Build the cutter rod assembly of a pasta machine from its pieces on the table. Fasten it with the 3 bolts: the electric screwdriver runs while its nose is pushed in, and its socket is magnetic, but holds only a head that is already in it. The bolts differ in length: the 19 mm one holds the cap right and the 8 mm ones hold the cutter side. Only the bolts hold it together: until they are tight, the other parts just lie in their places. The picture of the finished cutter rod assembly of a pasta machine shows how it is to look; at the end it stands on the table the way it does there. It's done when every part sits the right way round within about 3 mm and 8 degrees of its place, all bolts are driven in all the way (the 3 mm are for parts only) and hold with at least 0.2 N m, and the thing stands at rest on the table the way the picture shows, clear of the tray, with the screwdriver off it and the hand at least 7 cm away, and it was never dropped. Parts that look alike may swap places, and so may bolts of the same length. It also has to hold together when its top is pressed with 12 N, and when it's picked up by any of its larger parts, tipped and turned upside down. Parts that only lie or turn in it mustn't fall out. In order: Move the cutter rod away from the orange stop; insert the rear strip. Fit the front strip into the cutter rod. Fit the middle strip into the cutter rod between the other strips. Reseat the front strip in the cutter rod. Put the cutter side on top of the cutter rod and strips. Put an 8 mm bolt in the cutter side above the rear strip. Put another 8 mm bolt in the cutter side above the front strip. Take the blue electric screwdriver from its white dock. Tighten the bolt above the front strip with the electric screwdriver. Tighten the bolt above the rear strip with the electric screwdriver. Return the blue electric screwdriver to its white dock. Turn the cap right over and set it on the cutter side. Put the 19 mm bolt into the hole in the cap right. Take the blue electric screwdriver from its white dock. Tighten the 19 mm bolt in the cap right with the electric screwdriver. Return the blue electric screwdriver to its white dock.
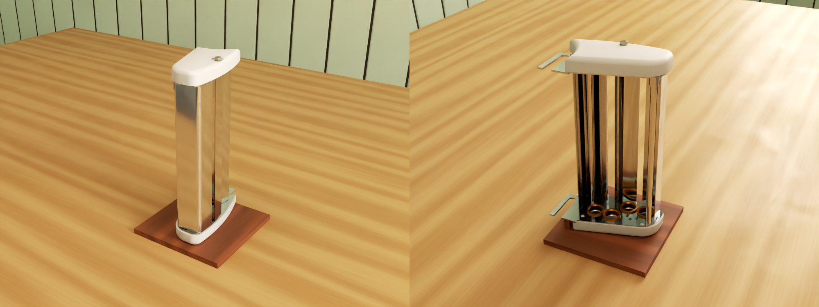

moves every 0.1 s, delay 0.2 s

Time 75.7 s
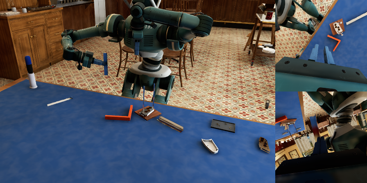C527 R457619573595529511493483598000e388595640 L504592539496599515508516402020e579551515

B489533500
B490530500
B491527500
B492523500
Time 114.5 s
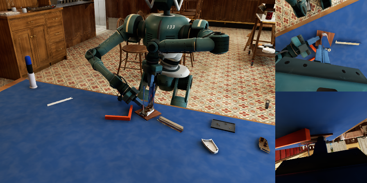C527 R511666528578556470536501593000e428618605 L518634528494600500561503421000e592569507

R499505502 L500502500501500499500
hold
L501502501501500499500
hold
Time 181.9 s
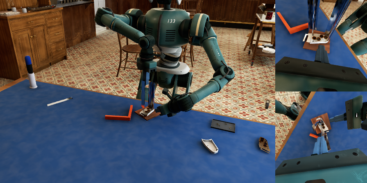C527 R511628521501600497555497416000e453552565 L525662513449558564577498564000e611615524

L497509504
L498506503
L499503501
hold
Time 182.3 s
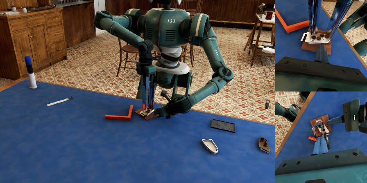C527 R511632522503600497555496416000e452554565 L523666515449559563577498564000e610616525

hold
R500500500
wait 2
L500501500
L500503500
L500505500
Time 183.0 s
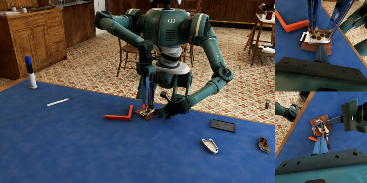C527 R511632522503600497555496416000e452554565 L523667515449559563577498564000e610616525

L500505500
L500506501
L501506501
hold
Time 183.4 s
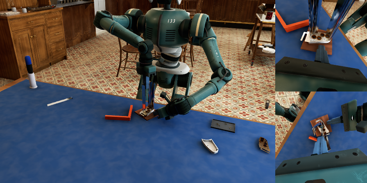C527 R511632522503600497555496416000e452554565 L523667515448558563577499564000e609617525

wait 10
R500501499
hold
R500502500
R500502500
R500502500
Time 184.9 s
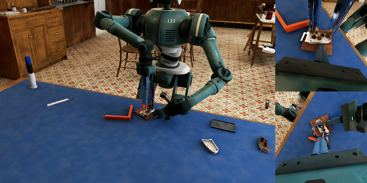C527 R511632522503600497555496416000e453554565 L523667515448558563577499564000e609617526

R500502499
hold
R500502499
hold
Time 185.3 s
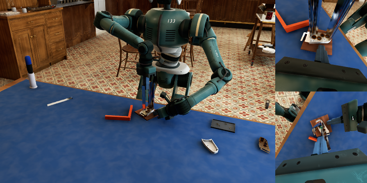C527 R511633522503600497555496416000e453555565 L523667515448558563577499564000e609617526

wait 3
R500502500500500499500
hold
hold
Re498508500
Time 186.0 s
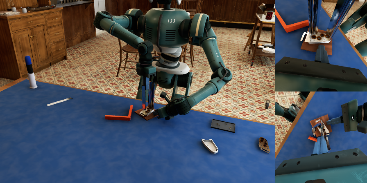C527 R511633522503600497555495416000e452555565 L523667515448558563577499564000e609617526

hold
L502505500
hold
hold
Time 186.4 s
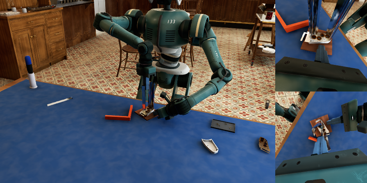C527 R511633522503600497554495416000e452557565 L523667515448558563577499564000e609617525

R500502499500501500500
R500502499500501501500
hold
R499502499499500501500
R499502499499500501500
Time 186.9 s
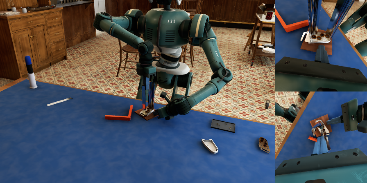C527 R511633522502600497554496416000e452556565 L523667515448558563577499564000e610617525

R500501499499500501500
R500501499499500501500
R499502499499500501500
R499502499500500501500
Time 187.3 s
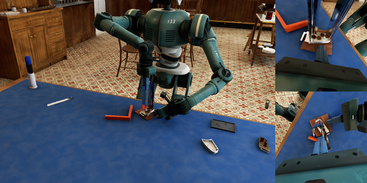C527 R511633522501600495554495416000e453556565 L523667515448558563577499564000e610617525

R499501499
hold
R499501499501500500500
hold
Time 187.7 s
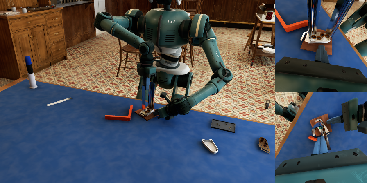C527 R511633522501600495554496416000e453556565 L523667515448558563577499564000e610617525

R500502500501500499500
R500502500501500499500
R501501501502500499500
R501501501502500499500
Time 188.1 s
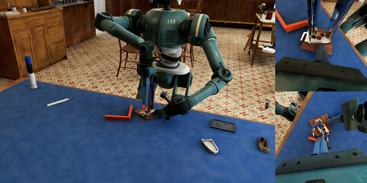C527 R511633521502600496554496416000e453556565 L523667515448558563577499564000e610617525

R501502501502500499500
hold
R500502501502500501500
R500502501502500502500
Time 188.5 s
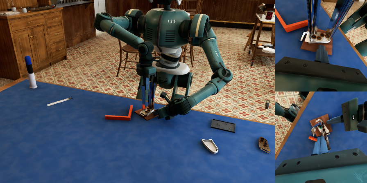C527 R511633521502600497554497416000e453557565 L523667515448558563577499564000e610617525

R500502501502500502500
R499502501502500502500
R498502501502500502500
hold
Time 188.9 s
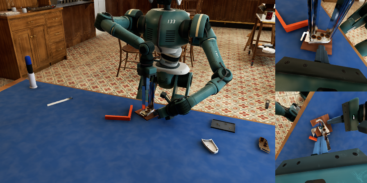C527 R511633522500600498554498416000e454556564 L523667515448558563577499564000e610617525

R499501501502500501500
hold
R499502501
hold
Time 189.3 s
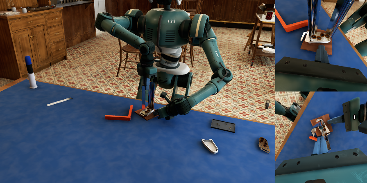C527 R511633521500600499554499416000e454556564 L523667515448558563577499564000e610617525

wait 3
Re494525499
hold
L500506501
hold
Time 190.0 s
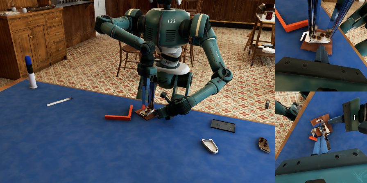C527 R511633522500600499554499416000e452562564 L523667515448558563577499564000e609617525

R498502501503500501500
R497502502503500502500
R497502502
hold
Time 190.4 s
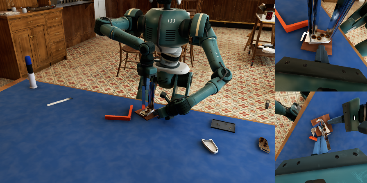C527 R511633522499600500554500416000e452563564 L523667515448558563577499564000e609617526

R497502502503501502500 L502505500
hold
hold
hold
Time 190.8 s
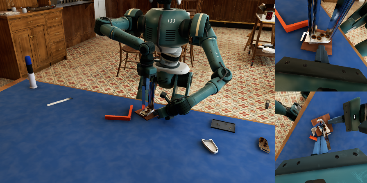C527 R511633522499600500554500416000e452563564 L523667515448558563577499564000e609617526

hold
hold
hold
hold
hold
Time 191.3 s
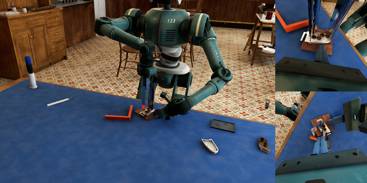C527 R511633522499600500554500416000e452562564 L523667515448558563577499564000e609617526

hold
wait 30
R498502501501500501500
R498502501500500500500
R499503501499500500500
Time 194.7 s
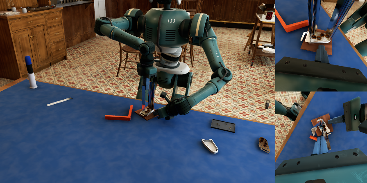C527 R511633522499600500554500416000e452562564 L523667515448558563577499564000e609617526

R500503500498500499500
R499502500
L501506500
hold
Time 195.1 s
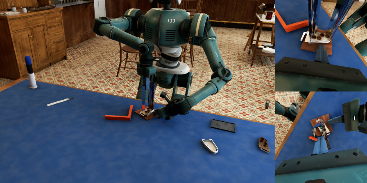C527 R511633522501600497554496416000e450563565 L523667515448558563577499564000e609617526

hold
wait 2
Re499508500
hold
hold
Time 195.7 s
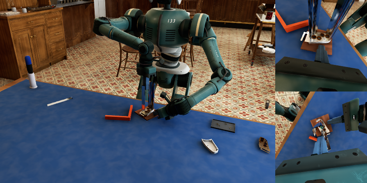C527 R511633522501600497554497416000e450564565 L523667515448558563577499564000e609617525

L501505501
hold
hold
L501506500
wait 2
L502505500
hold
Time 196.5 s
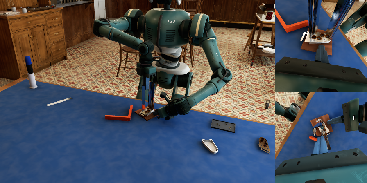C527 R511633522501600497554497416000e450564565 L523667515448558563577499564000e609617525

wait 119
R500501499
hold
R501501498500501500514
R501501498500501500510
hold
L501503501
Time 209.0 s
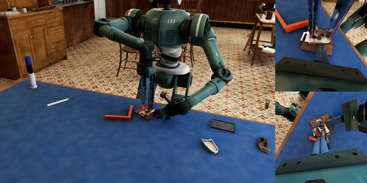C527 R511634522501600497553497416010e450565565 L523667515448558563577499564000e609617525

L501502500
L501500500
R500500500 L501498500
L500496500
L500494500
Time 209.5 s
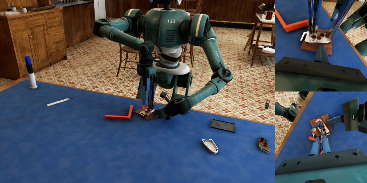C527 R511634521501600497553497416010e451565565 L523667515449559563577498564000e610617525

R500496500 L500493500
R500490500 L500492499
R500486500 L503489496
R500486500 L508485491
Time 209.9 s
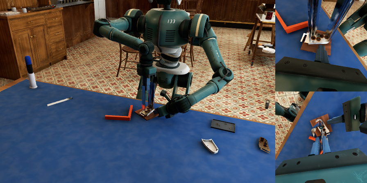C527 R511632522501600497553497416010e450563565 L523664516449559563577498564000e611616525

R500485500 L514478485501499497500
R500484500 L518471483502498494520
R500480500 L520464488504495486500
R499475500 L521459497505492478500
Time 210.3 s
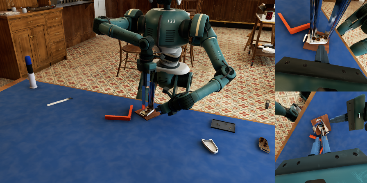C527 R511626521501600497553497416010e450560565 L527656511450560562576496565000e614611522

R493468501500499500500 L519461506504489474500
R484465504500499500540 L516466513503486472500
R470476507500500499540 L513471516501484472500
R458492510500500499540 L511474517498483473500
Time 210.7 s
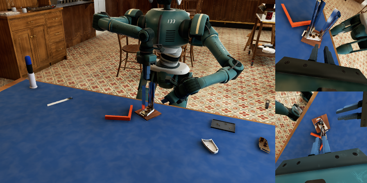C527 R509614522501600497554497416010e448554568 L536640511462570560561470574020e621600519

R452504511501499499540 L510477516496481474500
R451509511500499500538 L510478514495479476500
R452511510500499500500 L509479513493477478500
R451511510500499499500 L509479513492476480500
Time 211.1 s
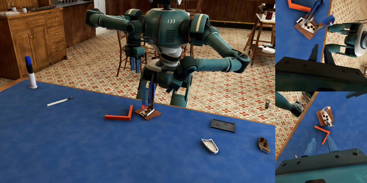C527 R491611526503600497555496416046e433555579 L541630517478584549523455587020e624591517

R451512511500499499500 L509478513490476482500
R451511511500499500500 L509478513489475484500
R450511511500499501500e482505531 L509476513489474486500
R450511511500499500500 L509475513488474488500
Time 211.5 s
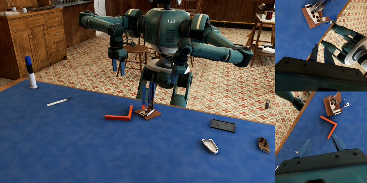C527 R470616530504600497556495417070e422560593 L545620522490594531480467592020e625583515

R451511511500499500500 L508475513488476490500e493477495
R451511510500499501500e488506526 L507476512490479493500e496470496
R452511510500499501500 L507480511492483495500e498469498
R452512510500499501500e493509522 L506484510494487497500e499473499
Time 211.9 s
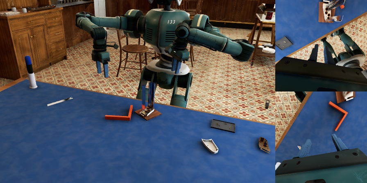C527 R448620535504600497557495418070e416561605 L549610527498599511443490582020e622573513

R451510509499499501500 L503489507496492499500
R451512511500498501500 L502496503
R450509510
R451510512501499502500
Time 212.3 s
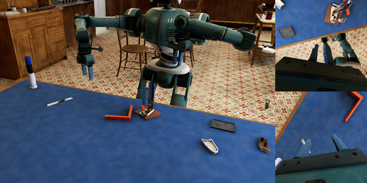C527 R427625539503600497559496419070e413565614 L551604531500600503430498571020e622566513

R450509511
R450510510500499502500
R451512510500499502500
R451513511501499502500
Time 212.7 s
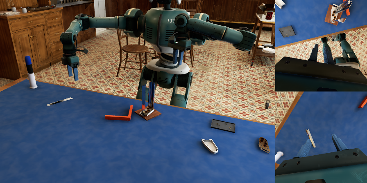C527 R405629544501600498560498420070e412567618 L551604531500600503430498572020e622566513

R455519510501499502500
R461527509501499502500
R474533506
R487535503500499502500
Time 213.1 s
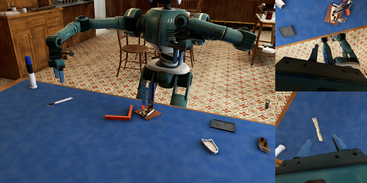C527 R385637548499600499562500421070e413571616 L551604531500600503430498572020e622566513

R496531501
R499524500e502506493
R500514500
R501505499500500500500
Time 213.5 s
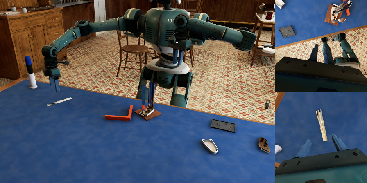C527 R380650550498600500563501422070e414576613 L551604531500600503430498572020e622566513

hold
R500500500 L500500500
hold
hold
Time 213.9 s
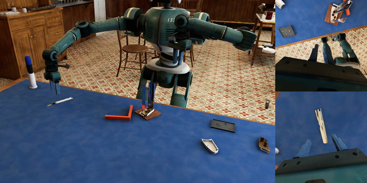C527 R380653550498600500563501422070e414576612 L551604531500600503430498572020e622566513

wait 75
R501501500500495500467
R502502500500481500500
R502504500500468500500
R502505500500462500500
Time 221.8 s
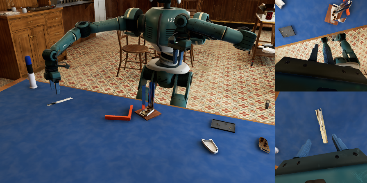C527 R380653550498600500568501426065e414576612 L551604531500600503430498572020e622566513

R502504499500460500500
R502503499500459500500
R502503500500460500500
R502503500500460500500
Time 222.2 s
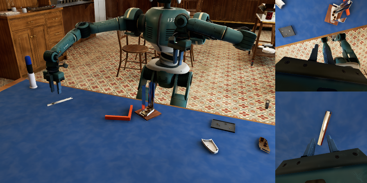C527 R381655549498600499597501475037e414577613 L551604531500600503430498572020e622566513

R502503500500460500500
R502503500500460500500
R502503500500460500500
R502503500500460500500
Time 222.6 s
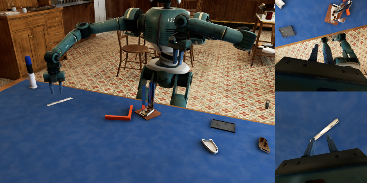C527 R382656548499600499594501534037e414578613 L551604531500600503430498572020e622566513

R501503500500459500500
R501503500500459500500
R501503500500460500500e500498500
R502504500500460500500
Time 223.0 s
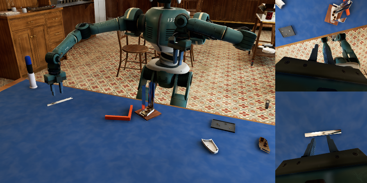C527 R383657548500600499558500581037e414579613 L551604531500600503430498572020e622566513

R502504500500460500500
R501504500500460500500
R501504500500460500500
R501505500500459500500
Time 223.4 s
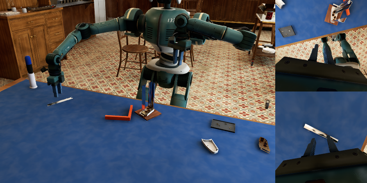C527 R385659548500600500502500600037e414579613 L551604531500600503430498572020e622566513

R501507500500462500500
R501512500500470500500
R501517500500479500500
R501520501500490500500
